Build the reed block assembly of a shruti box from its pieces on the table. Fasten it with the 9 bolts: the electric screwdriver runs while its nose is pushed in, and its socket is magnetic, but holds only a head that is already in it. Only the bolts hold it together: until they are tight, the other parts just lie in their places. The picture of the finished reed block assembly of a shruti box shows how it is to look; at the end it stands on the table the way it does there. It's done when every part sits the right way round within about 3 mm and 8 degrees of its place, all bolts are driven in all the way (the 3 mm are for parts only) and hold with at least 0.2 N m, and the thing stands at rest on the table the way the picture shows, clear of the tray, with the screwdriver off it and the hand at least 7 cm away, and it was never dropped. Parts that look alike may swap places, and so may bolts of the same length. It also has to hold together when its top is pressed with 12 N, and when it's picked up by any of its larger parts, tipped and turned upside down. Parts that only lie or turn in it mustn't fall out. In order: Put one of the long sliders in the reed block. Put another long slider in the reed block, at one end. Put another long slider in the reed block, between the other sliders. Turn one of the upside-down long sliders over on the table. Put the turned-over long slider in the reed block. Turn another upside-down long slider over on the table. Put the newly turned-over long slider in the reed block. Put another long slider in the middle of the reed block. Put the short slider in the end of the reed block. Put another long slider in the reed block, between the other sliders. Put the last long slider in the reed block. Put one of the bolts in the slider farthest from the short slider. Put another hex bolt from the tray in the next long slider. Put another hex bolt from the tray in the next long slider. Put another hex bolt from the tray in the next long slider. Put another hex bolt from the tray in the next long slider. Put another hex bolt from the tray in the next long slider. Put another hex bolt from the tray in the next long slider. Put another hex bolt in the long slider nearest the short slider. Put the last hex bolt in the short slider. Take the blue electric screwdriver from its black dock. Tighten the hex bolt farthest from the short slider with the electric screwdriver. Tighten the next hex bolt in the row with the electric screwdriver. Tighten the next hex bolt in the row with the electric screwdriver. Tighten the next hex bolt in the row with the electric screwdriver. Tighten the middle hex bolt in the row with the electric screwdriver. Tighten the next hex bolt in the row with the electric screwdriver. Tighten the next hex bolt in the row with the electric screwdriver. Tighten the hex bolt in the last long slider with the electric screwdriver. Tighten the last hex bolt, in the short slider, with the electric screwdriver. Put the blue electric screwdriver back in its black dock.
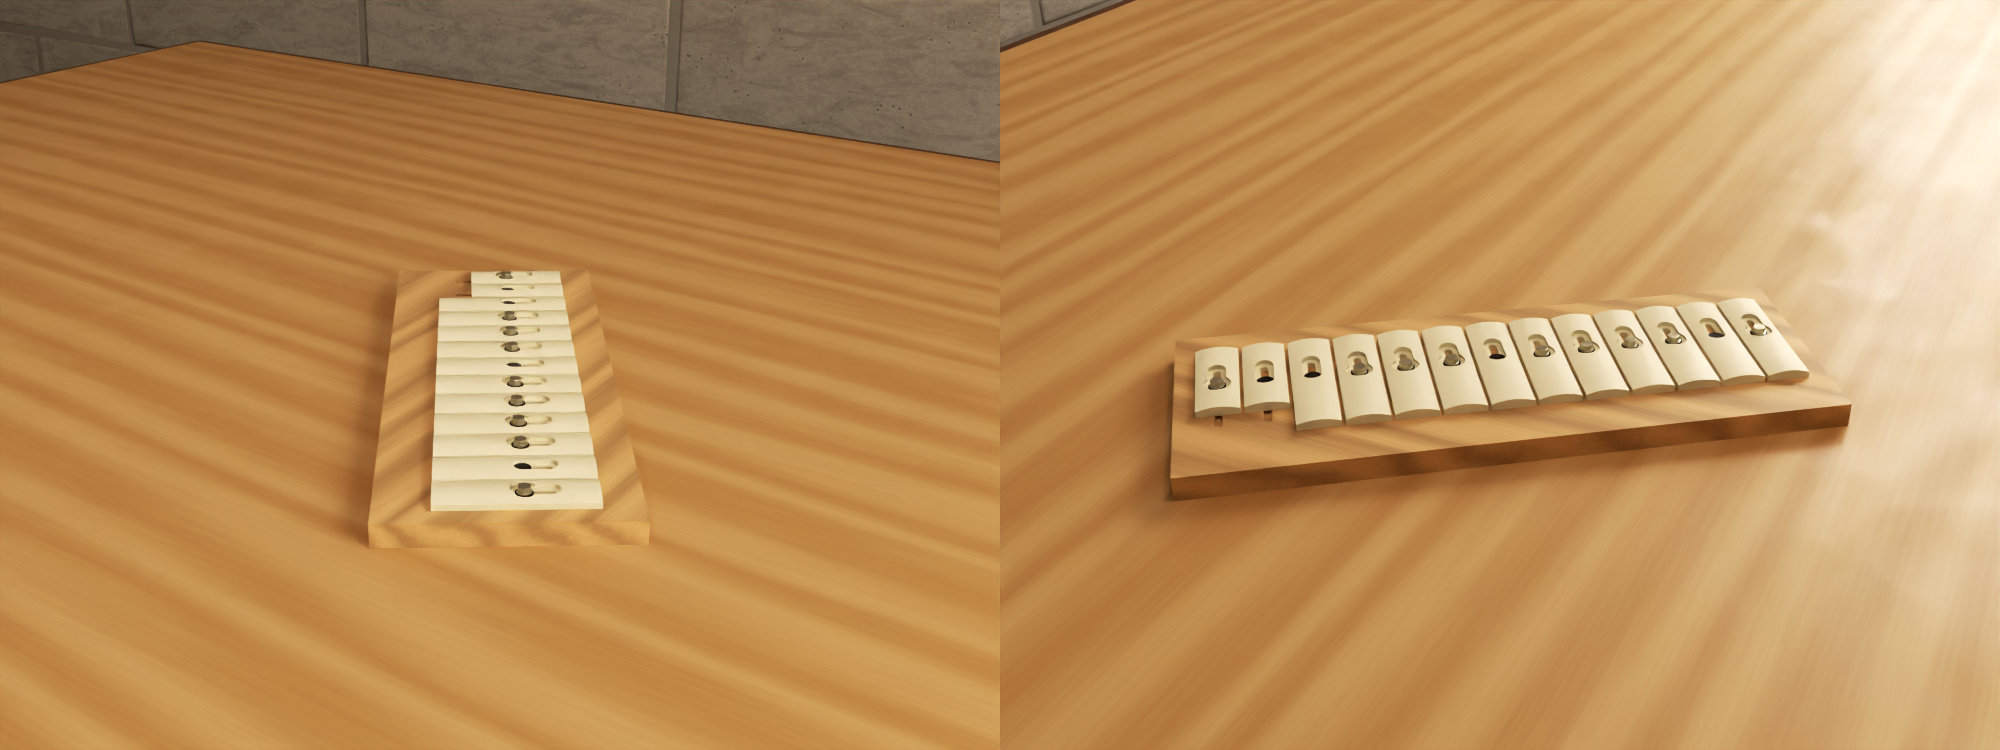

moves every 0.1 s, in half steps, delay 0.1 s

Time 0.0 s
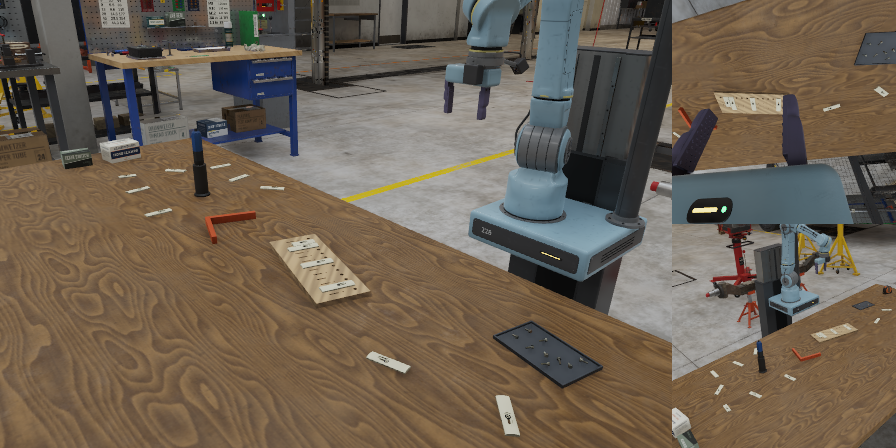C524 R572555513500600500564500423072e626484571

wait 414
B500495500
B500484500
B500472500
B500461500
B500453500
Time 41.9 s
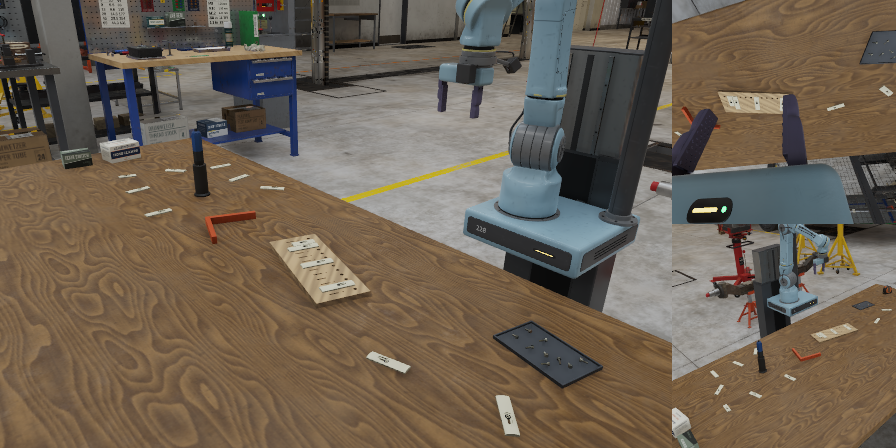C524 R568555517500600500564500423072e622484575

B500446500
B500441499
B500438499
B500439500
B501442500
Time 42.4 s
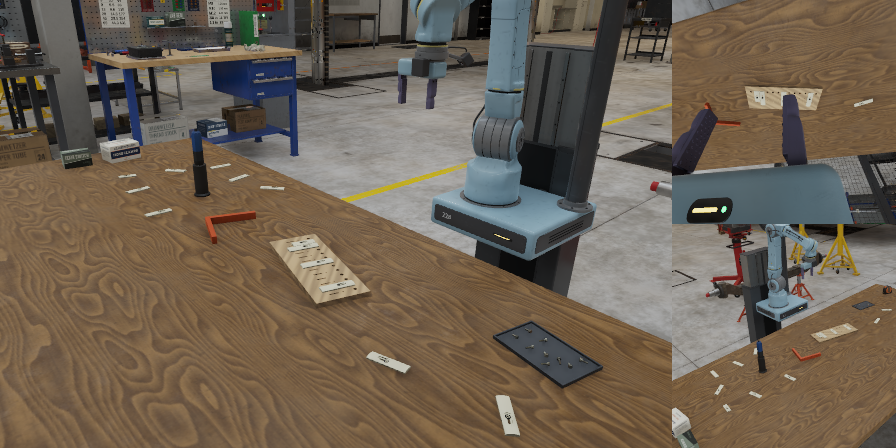C524 R549555541500600500564500423072e603484599

B501445500
B500452500
B500462500
B500472500
B500484500
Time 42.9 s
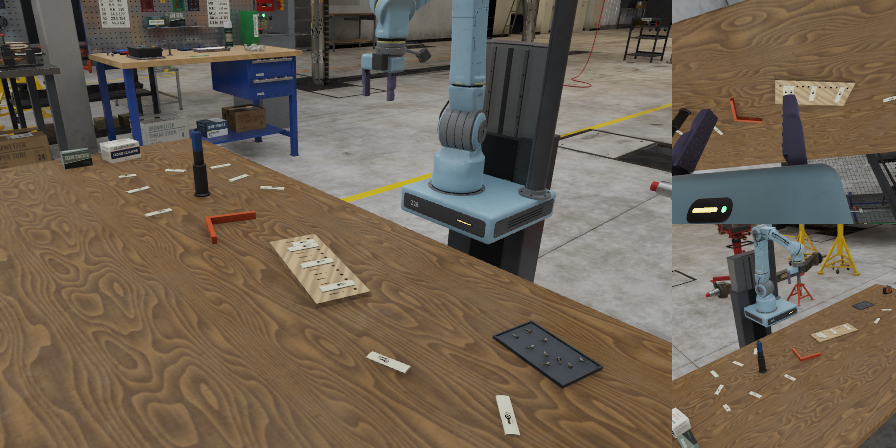C524 R531555562500600500564500423072e585484620

hold
hold
hold
hold
hold
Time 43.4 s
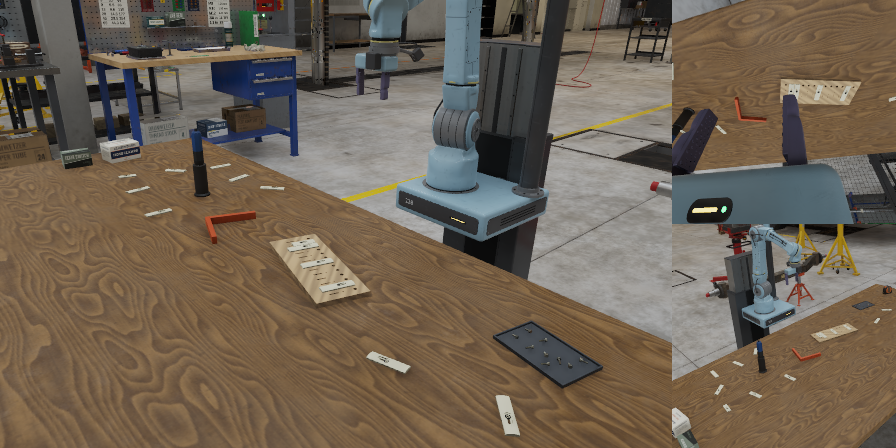C524 R528555565500600500564500423072e582484623

hold
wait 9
R498502501
R489508508500502500500
R476516518500506500460
R459526532500510500460
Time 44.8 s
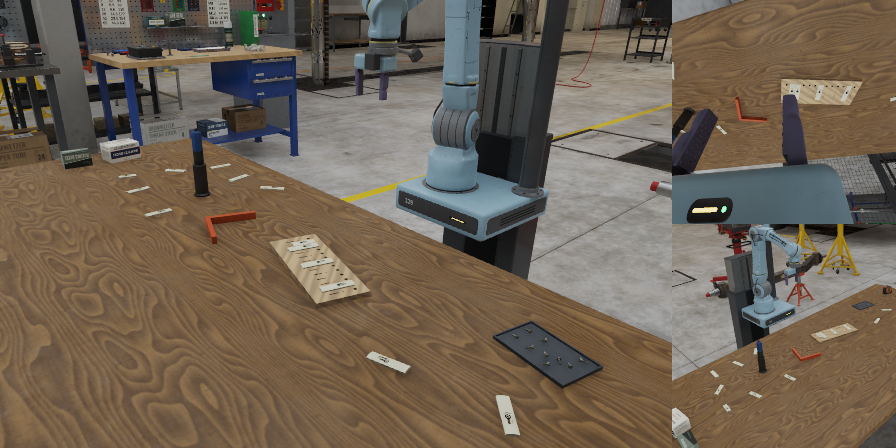C524 R527556566500600500564500423072e582484623

R446534545500514500460
R436540552498516501472
R429544555498518501500
R427548559501518502500
R428546558501518502500
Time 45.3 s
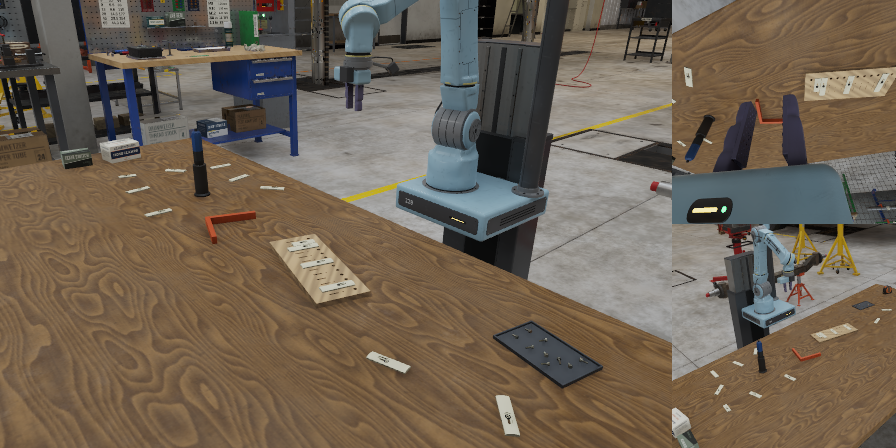C524 R512566578500600499553499415028e576485619

R429546559500518503500
R430548557500516503500
R432550555500516503500
R433550554500518500500
R433552557500518500500
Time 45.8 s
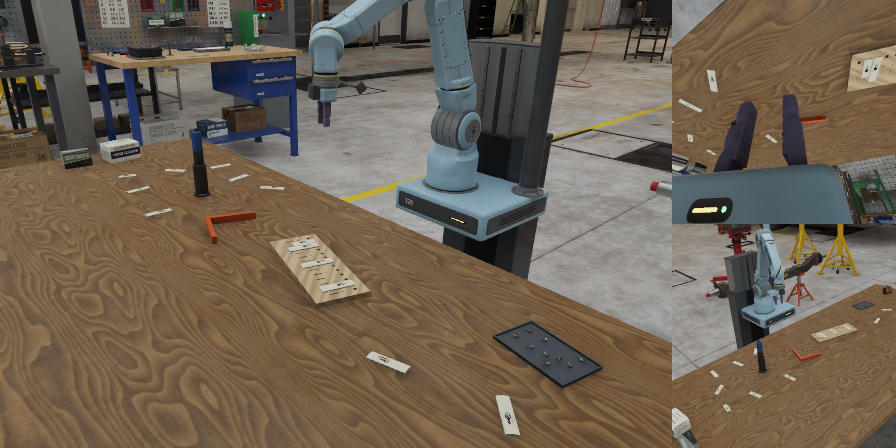C524 R492579593498600499539500408028e562488612

R430554557500518503500
R433552554500516503500
R430552554500516503500
R430554554501518502500
R432556553501518502500
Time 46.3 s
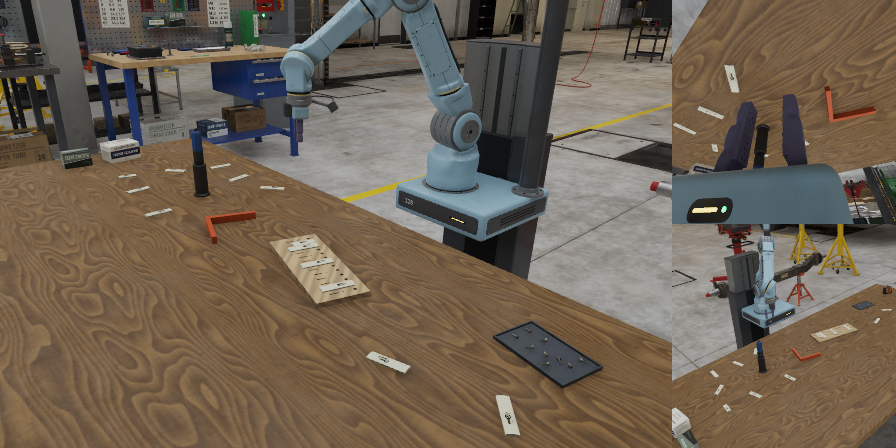C524 R473593608498600499523500403028e542496608

R432558553500516503500
R435560553500516503500
R438560551498516501500
R438564548500516500500
R443566547501514502500
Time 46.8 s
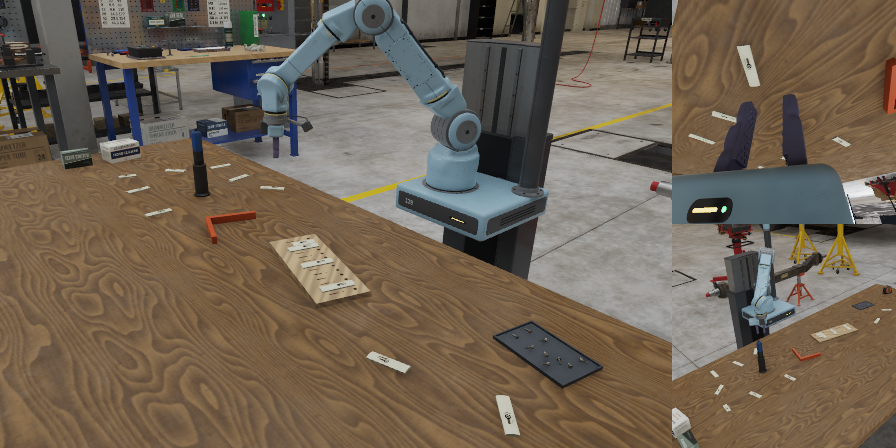C524 R455609623497600499508500400028e521510610

R448568544500512503500
R459562532500510503500
R471556521501508502500
R484540509
R494526505500502500500
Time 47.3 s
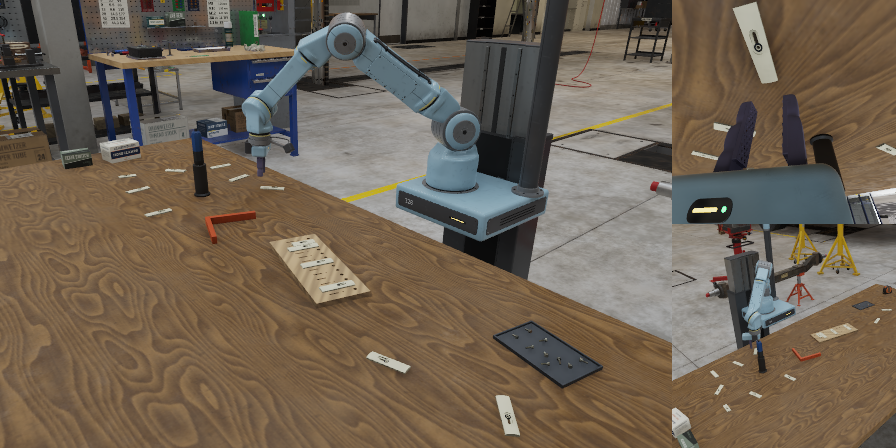C524 R443627633496600500497500400028e506525614

R500512503
hold
hold
hold
hold
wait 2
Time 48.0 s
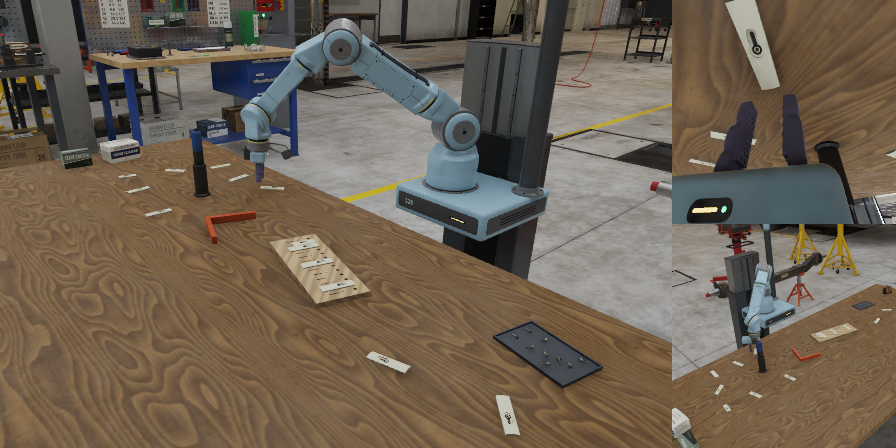C524 R442630633496600500496500400028e504528615

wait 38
R500504500
R498510501
R500516503
R501518502
R501518502
R501516502
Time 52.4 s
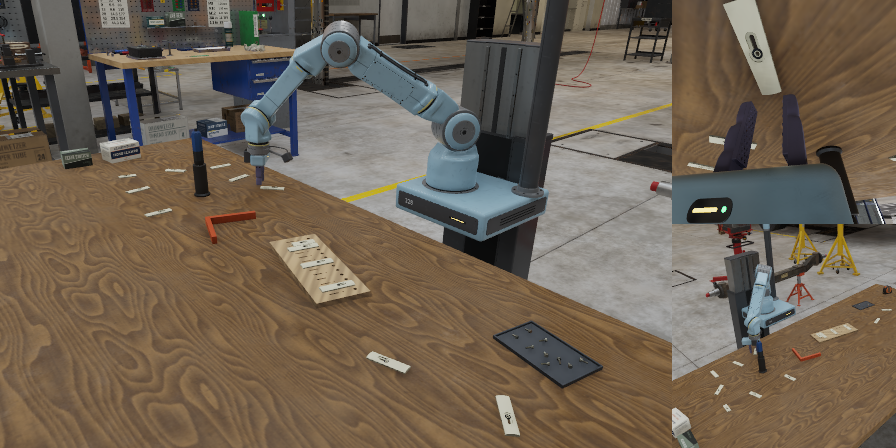C524 R442633634496600500496500400028e503529615

R500512503
R500510500
R500508500
hold
R500502500500500500487
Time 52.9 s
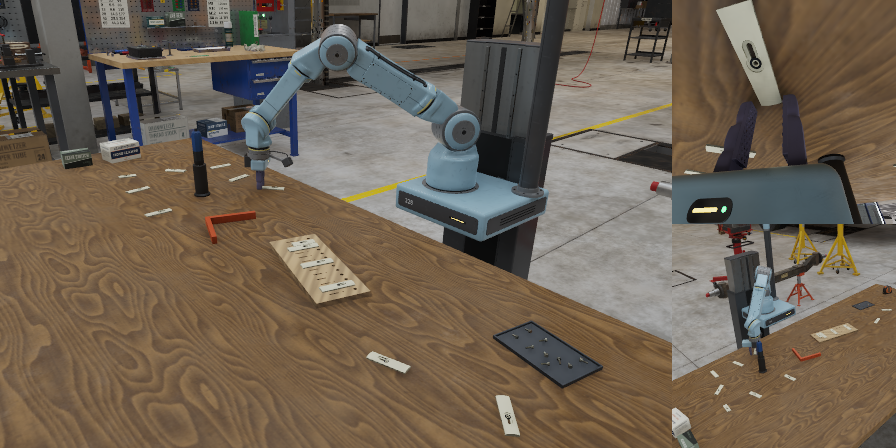C524 R442637634496600500496500400028e502531615

R500500500
hold
R500500500500500500493
R500500500
hold
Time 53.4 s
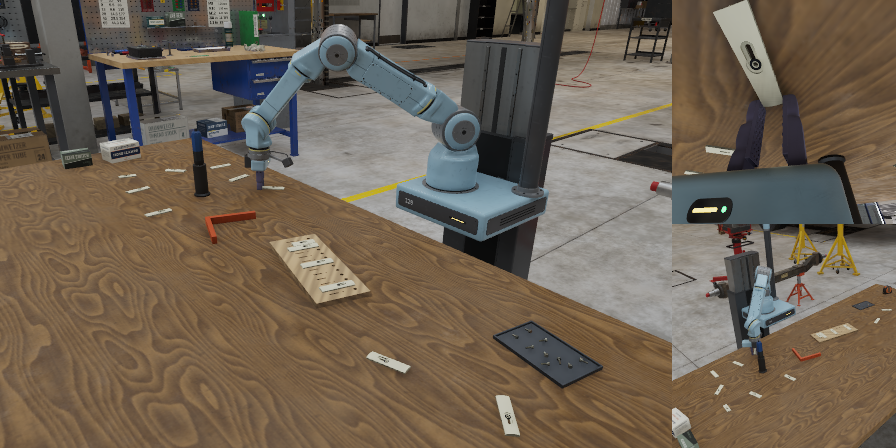C524 R442637634496600500496500400019e502531615

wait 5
Re500496517
hold
hold
hold
hold
